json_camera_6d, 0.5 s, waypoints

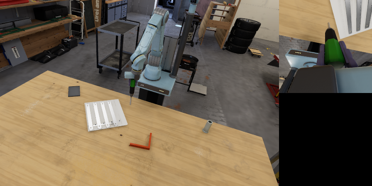R -31 -63 1178, -12 80 58, -98 -1 -18, 33. Base. Camera 1691, 12 -80 -58
{"arm": {"position": [-0.031, -0.063, 1.178], "rotation": [0.138, 0.594, -0.793, -0.983, -0.014, -0.182], "gripper": 0.033}, "base": [0.000, 0.000, 0.000]}

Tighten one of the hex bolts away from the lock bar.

{"arm": {"position": [-0.205, -0.098, 1.227], "rotation": [0.189, 0.596, -0.780, -0.974, 0.012, -0.226], "gripper": 0.000}, "base": [0.000, 0.000, 0.000]}
